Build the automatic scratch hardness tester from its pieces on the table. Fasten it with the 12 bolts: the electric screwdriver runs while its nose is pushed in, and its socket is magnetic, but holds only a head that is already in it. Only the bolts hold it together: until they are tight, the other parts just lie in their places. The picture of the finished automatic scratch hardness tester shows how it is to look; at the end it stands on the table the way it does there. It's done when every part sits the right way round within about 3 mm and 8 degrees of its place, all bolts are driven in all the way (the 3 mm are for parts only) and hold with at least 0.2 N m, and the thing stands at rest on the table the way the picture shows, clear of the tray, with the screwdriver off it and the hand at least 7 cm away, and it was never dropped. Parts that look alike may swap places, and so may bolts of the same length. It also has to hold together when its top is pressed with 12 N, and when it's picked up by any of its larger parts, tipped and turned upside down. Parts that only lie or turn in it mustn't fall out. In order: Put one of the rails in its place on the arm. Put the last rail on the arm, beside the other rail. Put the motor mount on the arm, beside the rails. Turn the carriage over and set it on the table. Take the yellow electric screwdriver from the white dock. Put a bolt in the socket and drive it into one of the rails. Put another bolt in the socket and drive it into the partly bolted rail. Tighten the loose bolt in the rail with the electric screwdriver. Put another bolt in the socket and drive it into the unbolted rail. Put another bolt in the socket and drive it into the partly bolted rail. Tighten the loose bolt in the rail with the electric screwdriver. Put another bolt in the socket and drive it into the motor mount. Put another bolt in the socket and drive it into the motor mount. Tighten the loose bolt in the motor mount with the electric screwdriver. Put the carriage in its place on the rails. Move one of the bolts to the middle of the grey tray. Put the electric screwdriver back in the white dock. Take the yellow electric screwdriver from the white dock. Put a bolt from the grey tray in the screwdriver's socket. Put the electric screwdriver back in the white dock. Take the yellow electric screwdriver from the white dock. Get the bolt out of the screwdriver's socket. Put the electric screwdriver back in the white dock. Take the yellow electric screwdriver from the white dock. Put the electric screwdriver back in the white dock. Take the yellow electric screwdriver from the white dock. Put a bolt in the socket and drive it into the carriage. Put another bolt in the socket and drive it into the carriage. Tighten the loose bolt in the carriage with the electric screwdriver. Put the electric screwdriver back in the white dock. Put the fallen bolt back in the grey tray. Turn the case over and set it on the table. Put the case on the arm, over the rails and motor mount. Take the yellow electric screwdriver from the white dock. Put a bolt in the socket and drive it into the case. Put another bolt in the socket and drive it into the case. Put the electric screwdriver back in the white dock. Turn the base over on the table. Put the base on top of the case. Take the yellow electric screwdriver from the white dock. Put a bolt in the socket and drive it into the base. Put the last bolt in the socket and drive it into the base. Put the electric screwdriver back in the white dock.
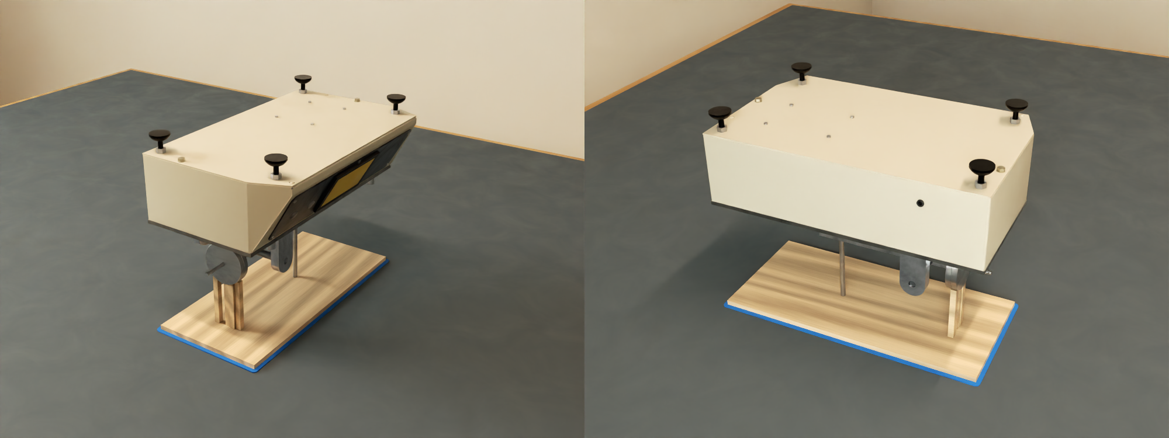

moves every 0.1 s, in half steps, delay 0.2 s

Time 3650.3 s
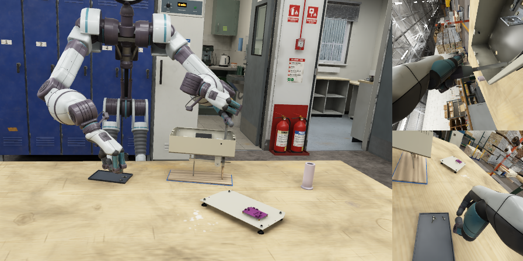C514 R427616556508599509578499438000t524546633i527570635m509554593e335561657 L549561602589542518476512596000t585382598i531456588m507452578e535558722

L500500500
L498502498
hold
hold
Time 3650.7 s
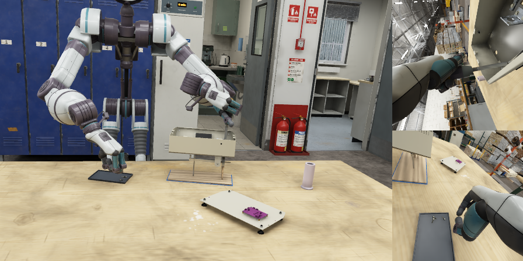C514 R427616556508599509578499438000t524546633i527570635m509554593e335561657 L549561603589542518475512596000t585382598i531456588m507452578e536558723

hold
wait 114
L498498500
hold
hold
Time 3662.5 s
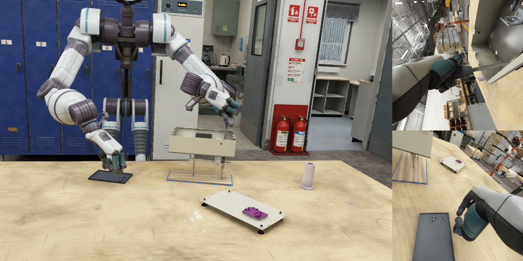C514 R427616556508599509578499438000t524546633i527570635m509554593e335561657 L549561603589542518475512596000t585382598i531456588m507452578e535558722

hold
L502498500
hold
hold
